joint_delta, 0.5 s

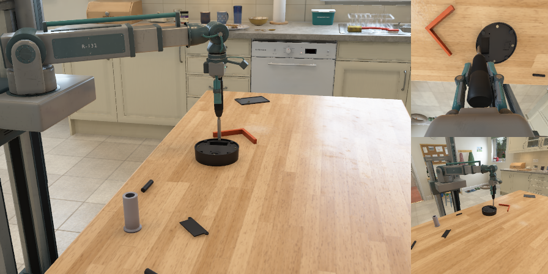R joints -30 92 70 70 0 -90 25, 575 304 203, 2 2 -100, 9 -100 -2, 33. Torso joints 685. Base. Camera 945 -1278 674, -24 90 -36, 97 25 -2

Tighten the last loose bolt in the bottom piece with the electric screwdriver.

R499493500500500508501468 B500500500
